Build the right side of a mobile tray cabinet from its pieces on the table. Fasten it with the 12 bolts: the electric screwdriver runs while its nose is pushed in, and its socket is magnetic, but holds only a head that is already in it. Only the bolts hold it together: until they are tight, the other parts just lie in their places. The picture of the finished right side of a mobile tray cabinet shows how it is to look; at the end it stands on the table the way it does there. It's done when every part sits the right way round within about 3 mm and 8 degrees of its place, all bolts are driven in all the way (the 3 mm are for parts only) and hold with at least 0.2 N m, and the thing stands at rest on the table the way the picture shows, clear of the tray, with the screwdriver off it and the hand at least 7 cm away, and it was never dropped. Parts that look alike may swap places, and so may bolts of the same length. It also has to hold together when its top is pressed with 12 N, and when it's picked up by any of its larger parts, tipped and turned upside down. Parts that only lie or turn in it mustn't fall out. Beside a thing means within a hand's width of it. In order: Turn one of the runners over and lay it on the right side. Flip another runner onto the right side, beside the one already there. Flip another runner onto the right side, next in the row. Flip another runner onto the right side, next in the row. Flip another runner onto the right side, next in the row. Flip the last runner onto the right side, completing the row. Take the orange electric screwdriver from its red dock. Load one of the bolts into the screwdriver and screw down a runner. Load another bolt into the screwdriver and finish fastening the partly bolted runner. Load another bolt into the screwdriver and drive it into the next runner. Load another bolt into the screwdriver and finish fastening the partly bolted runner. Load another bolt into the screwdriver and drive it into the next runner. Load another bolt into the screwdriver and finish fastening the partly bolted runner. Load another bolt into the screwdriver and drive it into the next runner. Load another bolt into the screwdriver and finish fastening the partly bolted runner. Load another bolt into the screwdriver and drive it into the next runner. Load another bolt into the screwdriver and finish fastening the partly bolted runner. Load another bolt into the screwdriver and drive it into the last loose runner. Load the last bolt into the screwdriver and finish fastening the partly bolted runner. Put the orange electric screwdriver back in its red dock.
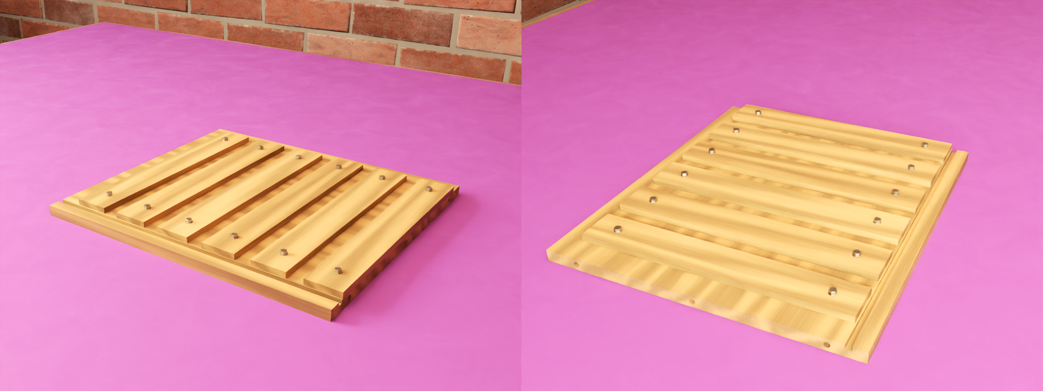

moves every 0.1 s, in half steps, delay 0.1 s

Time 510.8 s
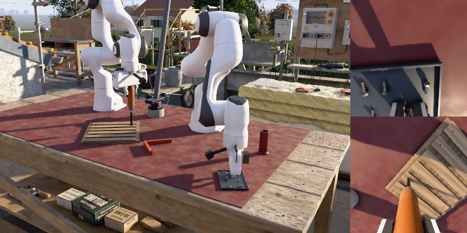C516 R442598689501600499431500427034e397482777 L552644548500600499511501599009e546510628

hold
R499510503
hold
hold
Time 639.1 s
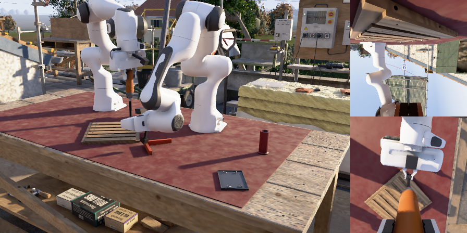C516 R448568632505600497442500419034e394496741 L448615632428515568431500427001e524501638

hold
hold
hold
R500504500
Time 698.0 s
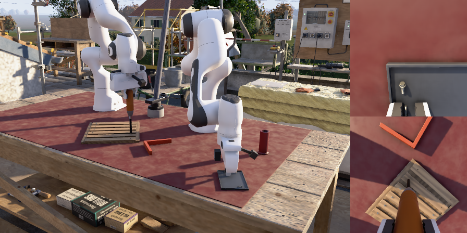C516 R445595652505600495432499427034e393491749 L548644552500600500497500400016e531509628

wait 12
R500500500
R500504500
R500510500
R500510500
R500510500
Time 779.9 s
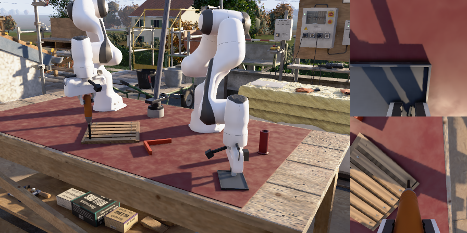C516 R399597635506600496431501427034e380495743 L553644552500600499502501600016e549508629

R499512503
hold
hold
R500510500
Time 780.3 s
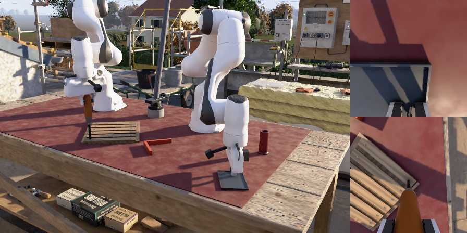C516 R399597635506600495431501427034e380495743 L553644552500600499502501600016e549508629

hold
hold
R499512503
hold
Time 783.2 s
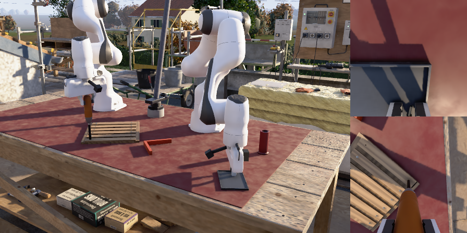C516 R399598635506600496431501427034e380495743 L553644552500600499502501600016e549508629

R498482501500488500500
R498460501500486500500
R500454500500490500500
R501470497
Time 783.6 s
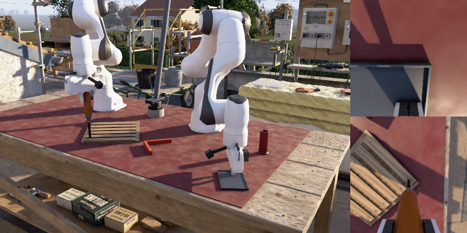C516 R399592635506600496438500421034e380494745 L553644552500600499502501600002e549508629

R498494501500498500500
hold
hold
hold
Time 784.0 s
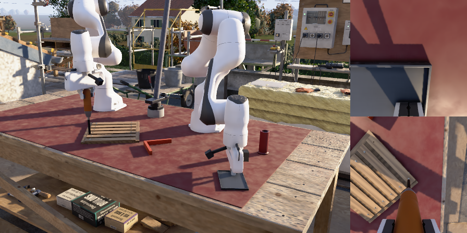C516 R399591635506600496439500421034e381493746 L553645552500600499502501600002e549508629

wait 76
R502498499
R508494498 L500496500
R515488498500502500500 L500490500
R527480499 L498482501
R538474499500502500500 L497478502503498501500
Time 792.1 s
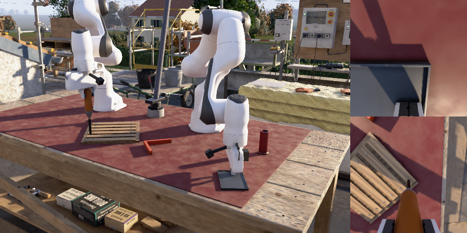C516 R400590635506600496439500421034e381493746 L553644552500600499502501600002e549508630

R554466497500502500500 L491476508504494503500
R567456497500504500500 L481474515506488503500
R579448494500504500500 L468470525511480508500
R588444494500504500500 L456470532515472510500
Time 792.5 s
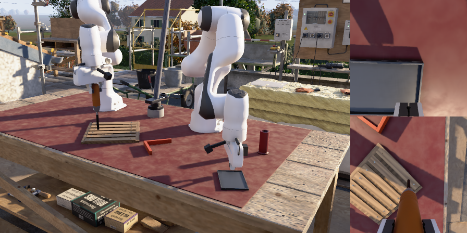C516 R411583634506600496437501422034e384492747 L551639554498600501497499600002e548504633

R588444494500506500500 L444474543520462512500
R587444495498506501500 L430480551526456513500
R581448493498504501500 L424484557528452514500
R579452494500504500500 L423486559531450515500
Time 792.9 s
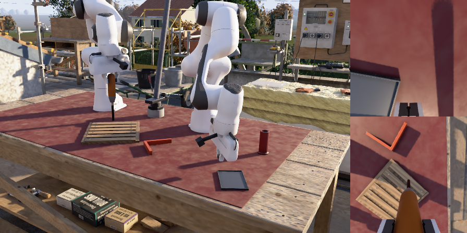C516 R430572633505600495434500425034e389492746 L539633562488598513471484594002e545499638

R568462494 L423484559533452514500
R557472495499502498500 L425484558535454510500
R540482498499502498500 L422482557536454507500
R527492499500502500500 L420482558540454505500
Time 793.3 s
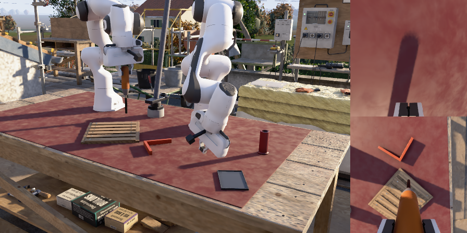C516 R444563632505600495432500427034e393494744 L523630575472592528443461572002e542496642

R513498499 L419482559542456506500
R504500500 L419484559546456504500e496498500
L420484558547458501500
R500498500 L421484560547460499500
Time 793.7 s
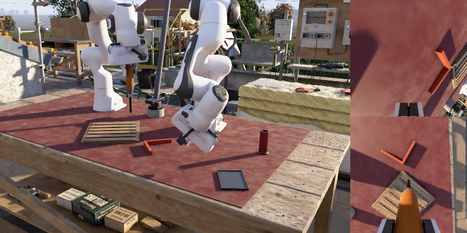C516 R448563632505600495431500428034e394495742 L506626587457580542426442534002e539495643

L420484561549462498500
L423482559551464497500
L425482558551468497500
L426484556550472495500
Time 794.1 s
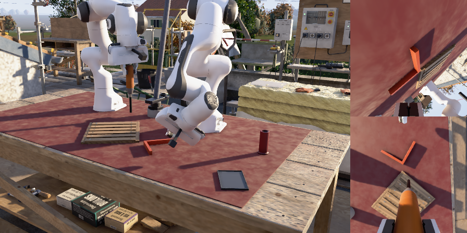C516 R448563632505600495431500428034e394495742 L489623600445564554420440490002e537495643

L427484557552474494500
L423484559555476492500
L421482560557478491500
L423482559556480489500
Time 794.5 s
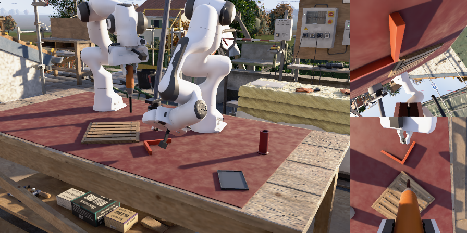C516 R448563632505600495431500428034e394495742 L473619612436545563423456453002e534496641

L428484559553482488500
L433488556548486491500
L441492547540490494500
L450494537529492495500e493514483
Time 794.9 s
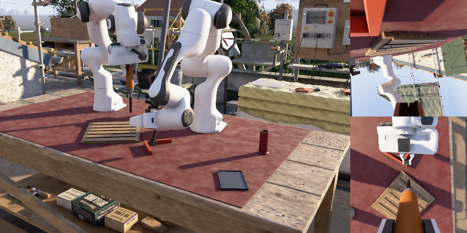C516 R448563632505600495431500427034e394495742 L458616625430525567429485432002e530499638

L462496530520496495500
L472498523512496498500
L481500515506498499500
L491502508
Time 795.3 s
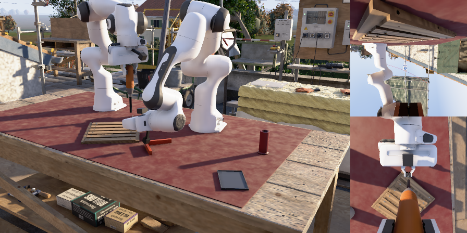C516 R448563632505600495431500428034e394495742 L449615631428516568431499428002e528501636

L497502502
hold
hold
hold
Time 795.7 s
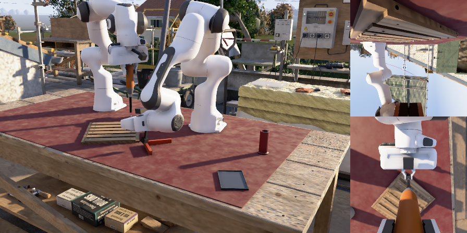C516 R448563632505600495431500428034e394495742 L448615633428515568431500427002e527501636

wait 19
R500500500
R500504500
R498510501
R499512503
R499512503 L500498500
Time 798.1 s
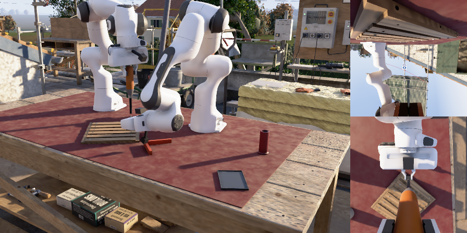C516 R448565632505600495431500427034e394495742 L448615632428515568431500427002e527501636

R500510500
R500510500
R500510500
R501512502
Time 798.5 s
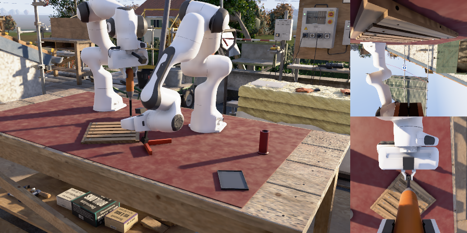C516 R448567632505600495431500428034e394496742 L448615632428515568431500427002e527501636

R498516501
R498516501
R498514501
L500496500
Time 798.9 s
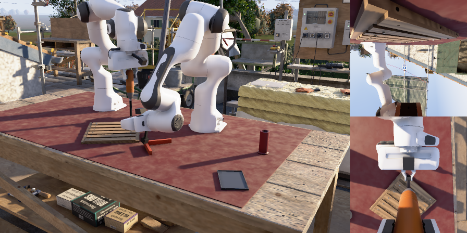C516 R448568632506600495431500427034e394496742 L448615633428516568431500427000e527501636

L500496500501500502500
R500506500500490500500
R500500500500474500500
R498500501500476500500
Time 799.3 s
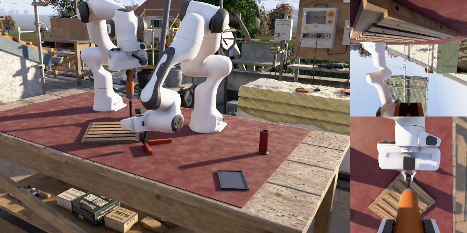C516 R448568632506600495435500424034e394496742 L448615633428515568431500428002e527502636

R498502501
hold
hold
hold
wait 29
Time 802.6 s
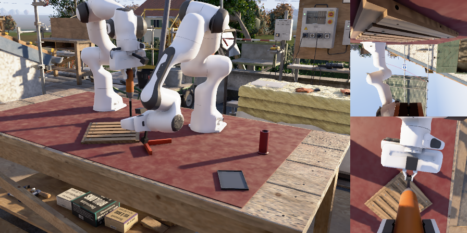C516 R448568632506600495442500419034e393496742 L448615633428515568431500427002e528501636

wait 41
L500500500500500500514
L500500500500500500507
R500506500
R500500500
R500496500
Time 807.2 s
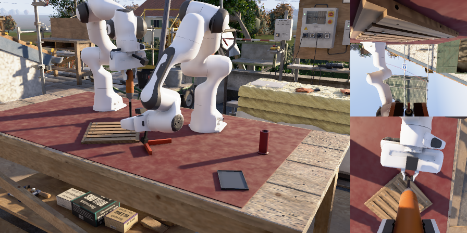C516 R448569632506600496441500419034e393496741 L448615633428515568431500427010e527501636

hold
R500492500 L502500499
R500482500 L505498497
R500474500 L509498492
R500478500 L514498488498500501500
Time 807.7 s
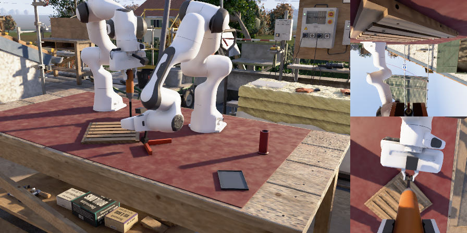C516 R448568632506600495442500419034e393496742 L448615632428515568431500427010e528501636

L518496483497500504500
R500506504500502500500 L520490479492500507500
R499518507500504500500 L520488479486502512540
R498534513500508500500 L520482479480502521540
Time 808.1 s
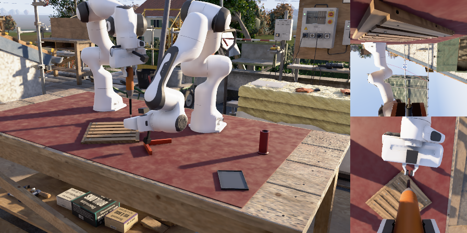C516 R448566633506600496441500419034e393495742 L452614629428515568431496427008e529501636

R497548515500510500500 L519478480473504529540
R498560517500512500500 L514474483463504537540
R498566517500512500500 L509470488458504544534
R500564516500510500500 L507468492454506549500
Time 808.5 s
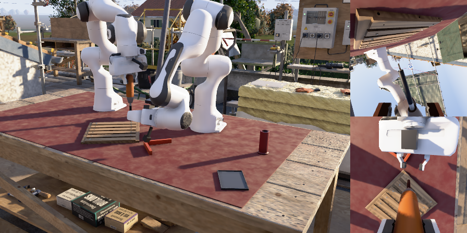C516 R447576636506600495435500424034e393495743 L455609625426514566433467433050e532499639

R500552512500506500500 L505468493453506547500
R499538507 L503468494455506546500
R497526504502502499500 L505468493456504545500
R498514501 L506468494456504548500
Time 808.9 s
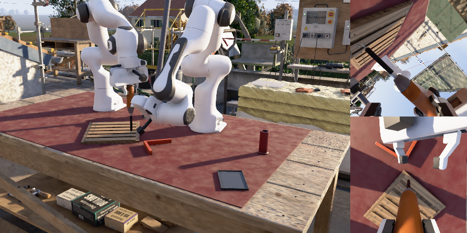C516 R447588638505600495432500427034e393496741 L457602623425511565450426455070e534496642

R498506501 L505468493454504549500
L505468493452506550500
L506468494451506548500
L506468494451506548500
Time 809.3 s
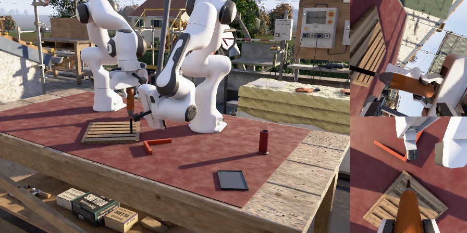C516 R447590639506600495431501428034e393497740 L458595622424506565481403487070e536494645

L505468493454506549500
L505470493456504548500
L506468494455504546500
L506468494455506546500e510494510
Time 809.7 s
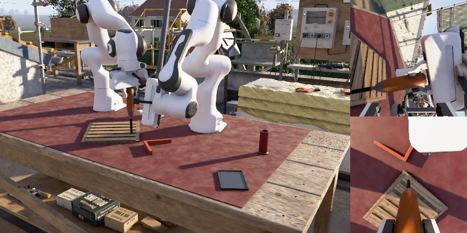C516 R447590638506600495431501428034e393497740 L459588620425503566517404523070e537492647

L507468492453506547500
L507468492454506549500
L507468492452504550500
L506468494452506550500
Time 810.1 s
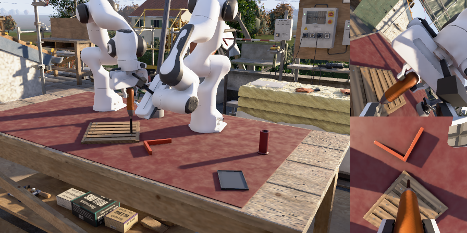C516 R447590638506600495431501428034e393497740 L460581619427501569549430552070e538491650

L504468495453506547500
L504472495459504541500
L506476494465504536500
L504480495471504530500
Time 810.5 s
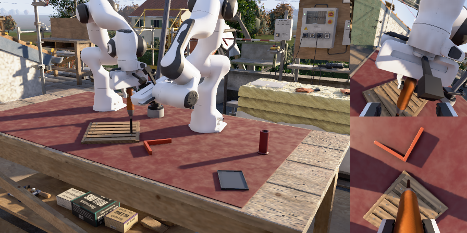C516 R447590638506600495431501428034e393497740 L461575618430500571568472568070e538489652

L503486496479504523500
L502490499486502517500
L500494500491500509500
L500496500496500505500
